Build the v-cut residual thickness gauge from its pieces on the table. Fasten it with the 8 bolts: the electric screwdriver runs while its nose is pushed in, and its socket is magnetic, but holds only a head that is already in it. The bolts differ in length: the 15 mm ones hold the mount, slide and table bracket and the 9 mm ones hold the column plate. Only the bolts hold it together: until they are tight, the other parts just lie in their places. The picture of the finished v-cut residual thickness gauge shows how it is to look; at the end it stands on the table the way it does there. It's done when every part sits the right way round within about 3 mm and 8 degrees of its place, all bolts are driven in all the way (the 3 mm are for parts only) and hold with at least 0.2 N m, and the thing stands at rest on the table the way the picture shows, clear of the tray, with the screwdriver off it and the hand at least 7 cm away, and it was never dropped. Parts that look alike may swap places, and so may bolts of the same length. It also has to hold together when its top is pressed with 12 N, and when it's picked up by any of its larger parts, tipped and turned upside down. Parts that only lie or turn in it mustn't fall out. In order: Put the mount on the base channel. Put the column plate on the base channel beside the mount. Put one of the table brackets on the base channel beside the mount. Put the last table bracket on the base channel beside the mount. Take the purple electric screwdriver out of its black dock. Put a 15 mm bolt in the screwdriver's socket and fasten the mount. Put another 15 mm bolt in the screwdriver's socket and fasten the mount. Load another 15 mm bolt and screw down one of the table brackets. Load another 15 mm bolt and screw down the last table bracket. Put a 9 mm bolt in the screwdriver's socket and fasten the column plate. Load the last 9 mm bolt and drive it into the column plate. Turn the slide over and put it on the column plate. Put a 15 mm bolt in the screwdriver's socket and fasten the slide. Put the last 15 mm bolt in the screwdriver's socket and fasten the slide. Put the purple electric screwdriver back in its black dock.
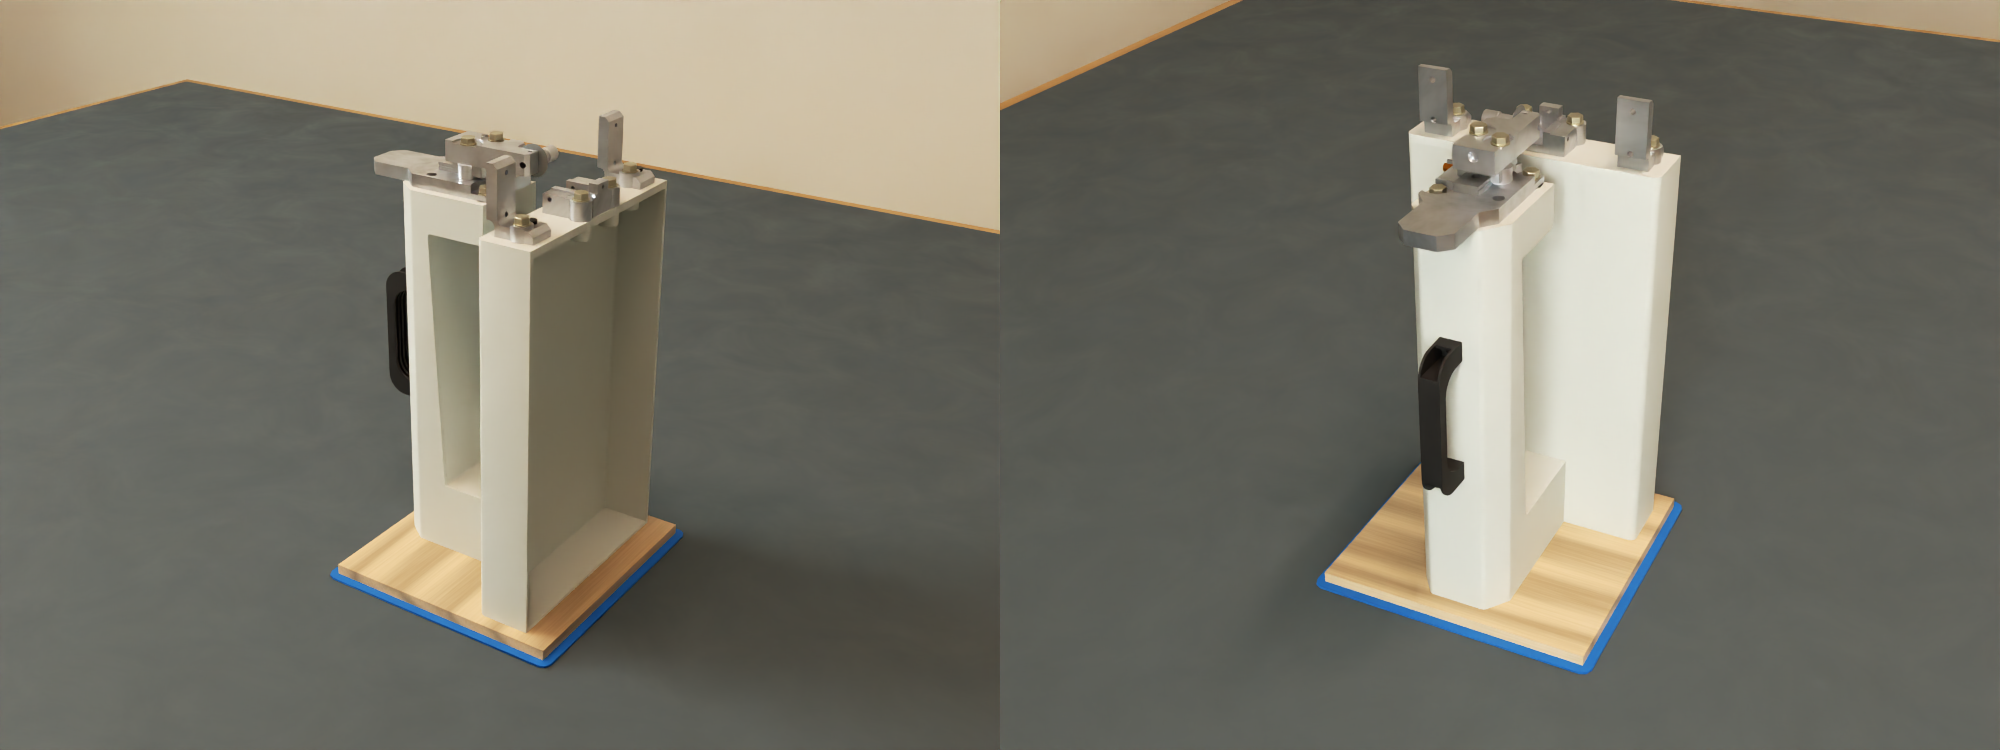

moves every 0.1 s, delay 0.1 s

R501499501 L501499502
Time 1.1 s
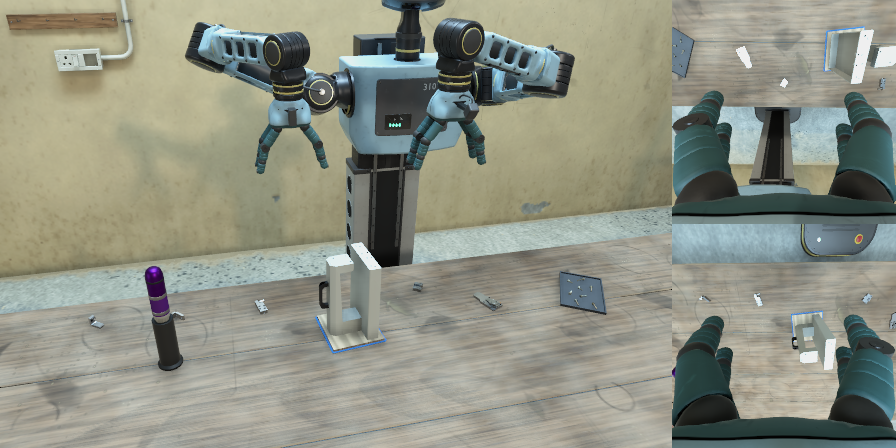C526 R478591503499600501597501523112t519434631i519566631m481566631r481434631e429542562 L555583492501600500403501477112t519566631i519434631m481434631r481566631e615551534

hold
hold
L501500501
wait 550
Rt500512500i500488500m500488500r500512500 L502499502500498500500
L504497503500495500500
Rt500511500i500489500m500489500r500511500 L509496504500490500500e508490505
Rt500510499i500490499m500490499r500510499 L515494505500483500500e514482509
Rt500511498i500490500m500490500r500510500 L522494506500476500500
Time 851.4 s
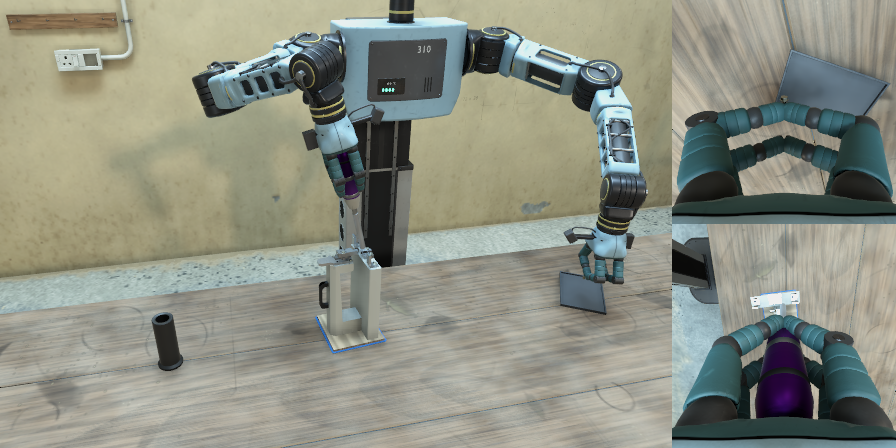C526 R507589468528596507523501403000t520493630i519505631m481508629r481492629e442556517 L643653490498600498505502600000t519505608i519495608m481495609r481505609e653562557

R504509498504501478500 L453458492500494501500
R504509498504501478500 L451460492501495500500
R504510498504500478500 L449460492501495500500
R504510499504500478500e494510509 L448462491501494501500
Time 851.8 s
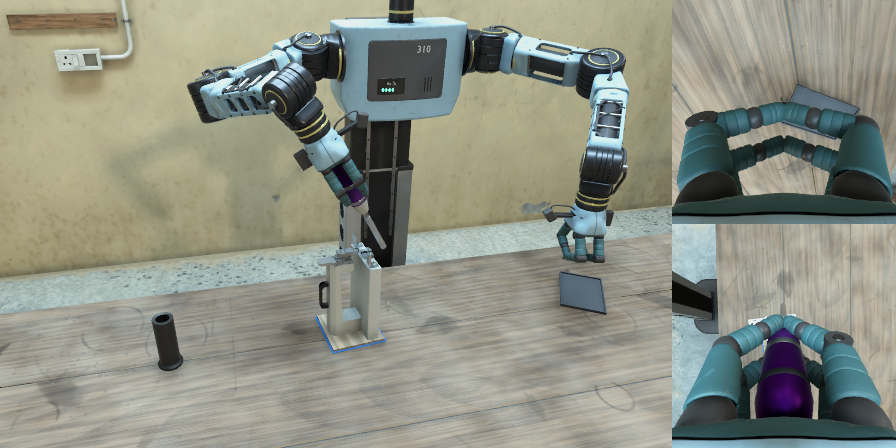C526 R510592467551585512522500403000t520493630i519505631m481508629r481492629e438560521 L627638487498600498498502600000t519505608i519495608m481495609r481505609e652555555

R504511499504500478500 L448464491500494501500
R504510499504501478500 L447466491500494501500
R504511499505501478500 L446467491500495500500
R504511498505500478500 L445468491500494500500e472487477
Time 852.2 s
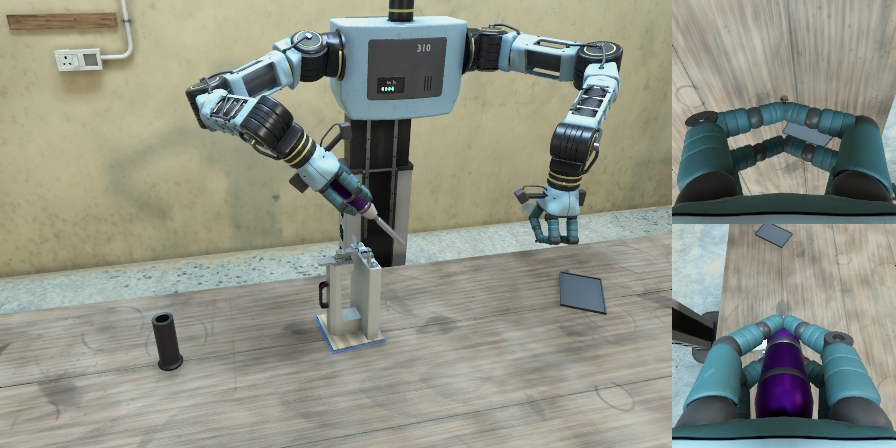C526 R512596466571568516522500402000t520493630i519505631m481507629r481492629e436564524 L609626483498600498491502600000t519505608i519495608m481495609r481505609e647550548

R504511498504500478500 L445469491500494500500
R504511498504500478500 L444471491500494501500
R504511499504501478500e508518501 L444472491500495501500
R505511500504501478500 L444474491500495501500
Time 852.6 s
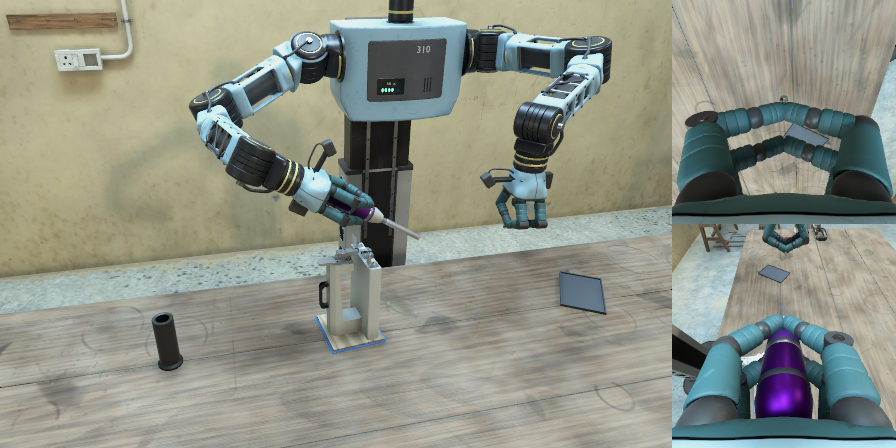C526 R514599465587546519522499402000t520493630i519505631m481507629r481492629e437571526 L590616479498600498484501599000t519504608i519495608m481495609r481505609e637546541

R505512500504501478500 L446477492499495500500
R505512500504500479500 L451481493499495500500
R504512499504500479500 L459487494499496500500
R505512500504500480500 L470492496500497501500e472497491
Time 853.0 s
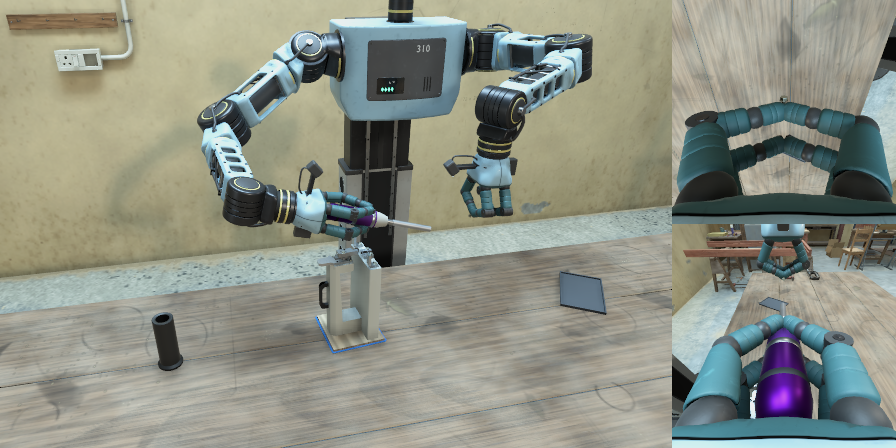C526 R515603464596521520521499402000t520493630i519505631m481507629r481492629e441578526 L571608476499600498478502598000t519504608i519495608m481495609r481505609e624543534

R507511501504500481500e526527498 L481496497
R509509503503500484500 L490498499
R510506504502500489500e521522500
R509502504502500493500 L499499501499500500500
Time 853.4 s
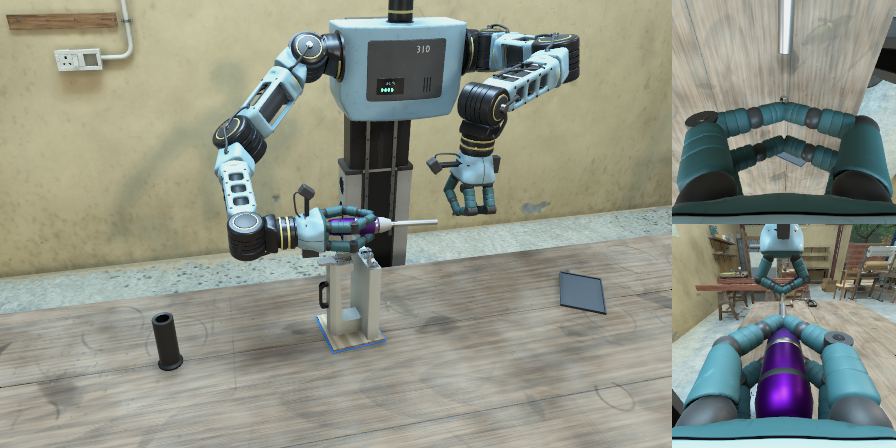C526 R517607464598499521521499402000t520493630i519505631m481507629r481492629e449586526 L564607474498600499476501597000t519504608i519495608m481495609r481505609e616543531

R508501505
R506500504 L501500502
hold
hold
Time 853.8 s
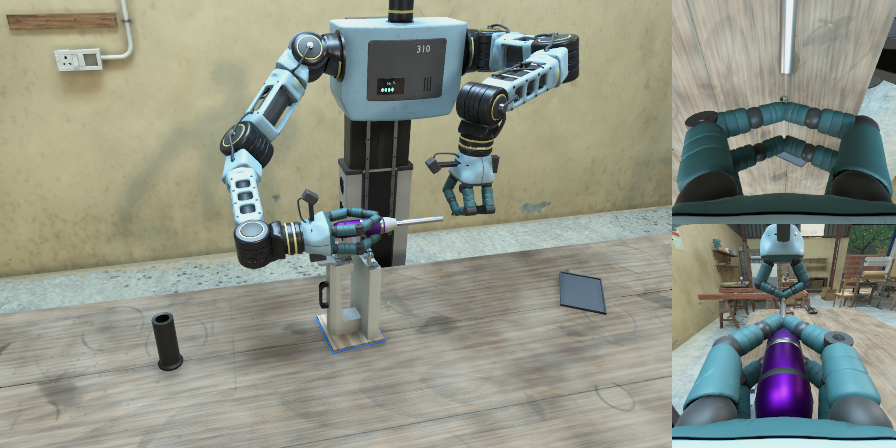C526 R519607464598494521521500402000t520493630i519505631m481507629r481492629e452590526 L564607474498600498476502597000t519504608i519495608m481495609r481505609e616543531

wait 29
R502498502
R503498502
R505497502
R506496503
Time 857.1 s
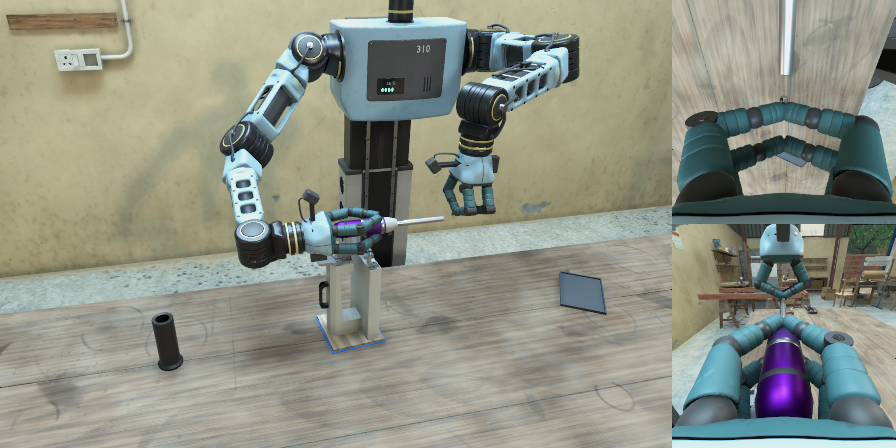C526 R520607464598494521521500402000t520493630i519505631m481507629r481492629e452590526 L564607474498600498476502597000t519504608i519495608m481495609r481505609e616543531

R507494503
R507494503
R507494502
R506495502
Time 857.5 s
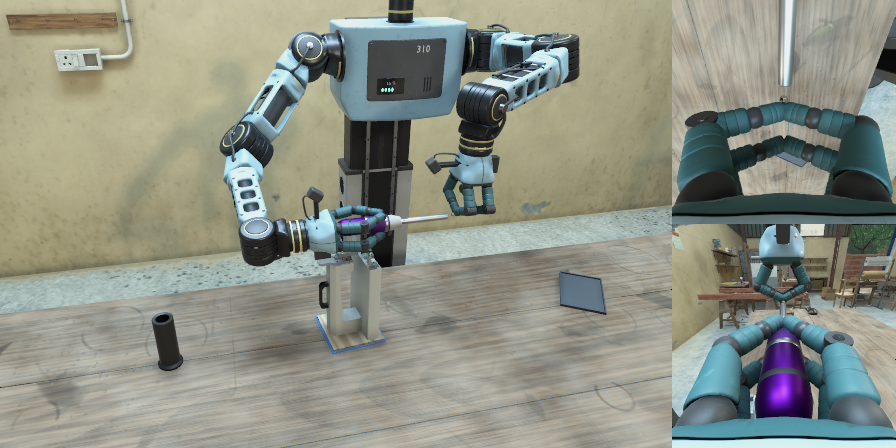C526 R522606465598494521521500402000t520493630i519505631m481507629r481492629e452590526 L564607474498600498476502597000t519504608i519495608m481495609r481505609e616543531

hold
R503498502
hold
hold
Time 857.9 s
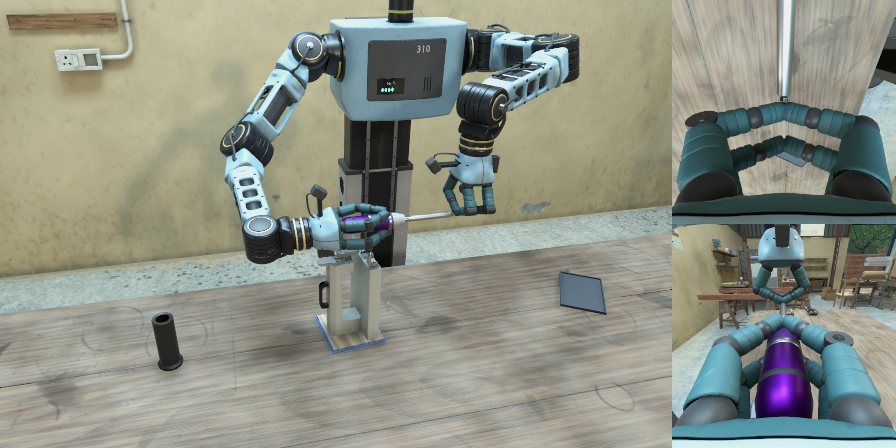C526 R523605465598494521521500402000t520493630i519505631m481507629r481492629e452590526 L564607474498600498476502597000t519504608i519495608m481495609r481505609e616543531

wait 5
R502498502
R503498502
R505499503
R506499503
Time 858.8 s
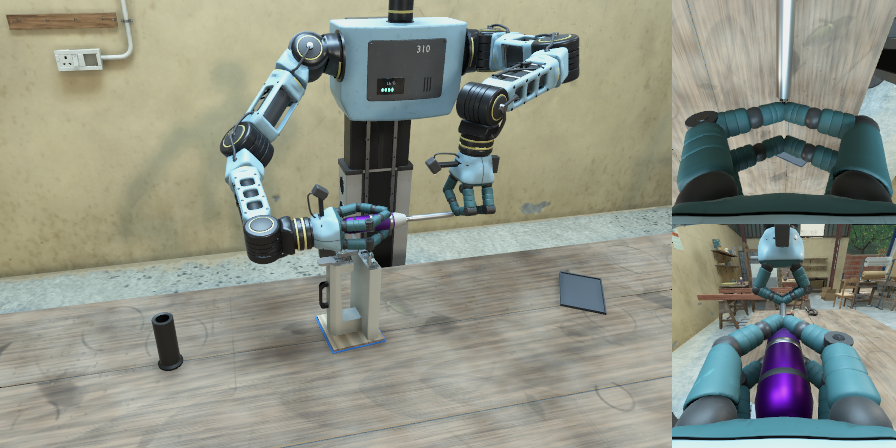C526 R524605465598494521521500402000t520493630i519505631m481507629r481492629e452590527 L564607474498600498476502597000t519504608i519495608m481495609r481505609e616543531

R507498504
R507498504
R507498504
R507499504
